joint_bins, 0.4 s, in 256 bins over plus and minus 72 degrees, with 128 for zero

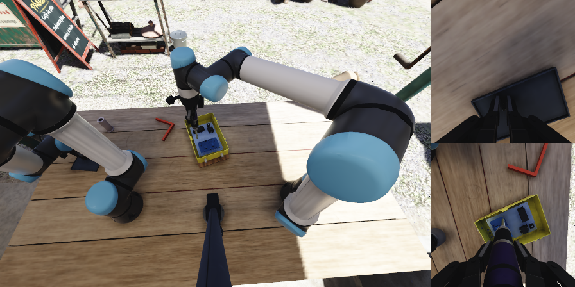R joints 44 11 89 100 90 -38, 377 67 275, 0 0 -100, 99 -14 0, 44. L joints -66 7 137 144 90 -97, 341 713 28, 0 0 -100, -52 -85 0, 10. Camera -94 -4 847, 50 -3 -87, -6 -100 0

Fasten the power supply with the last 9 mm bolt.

128 128 128 128 128 128 104 126 128 128 128 126 126 20
